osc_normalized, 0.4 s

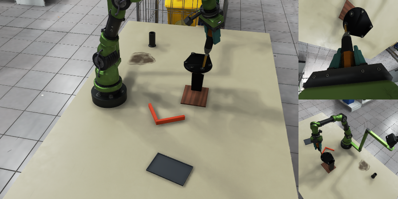R 454 27 353, 17 33 -93, -68 72 13, 35. Camera 465 -1109 898, -19 77 -61, 97 23 -1

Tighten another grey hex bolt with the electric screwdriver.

[-0.016, -0.007, -0.026, 0.000, 0.000, 0.000, 0.97]
